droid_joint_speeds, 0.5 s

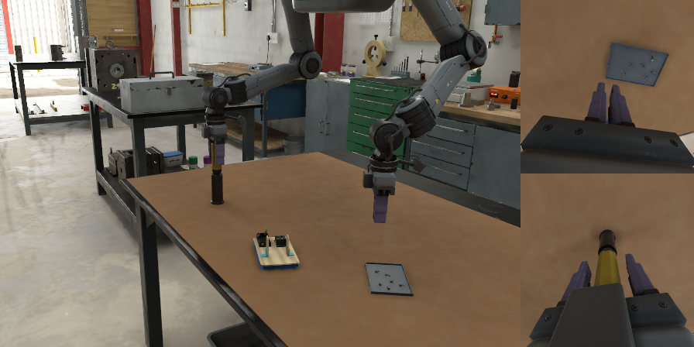R joints -21 0 2 101 -5 -80 9, 296 -249 157, 0 1 -100, -9 -100 -1, 60. L joints -43 12 18 105 -41 -58 -5, 127 369 136, 0 0 -100, 58 82 0, 11. Torso joints 705. Base. Camera 944 1218 594, -47 -84 -29, -87 49 1

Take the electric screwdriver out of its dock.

[0.00, 0.00, 0.00, 0.00, 0.00, 0.00, 0.00, 0.86, 0.00, 0.00, 0.00, 0.00, 0.00, 0.00, 0.00, 0.89, 0.000, 0.000, 0.000, 0.000]
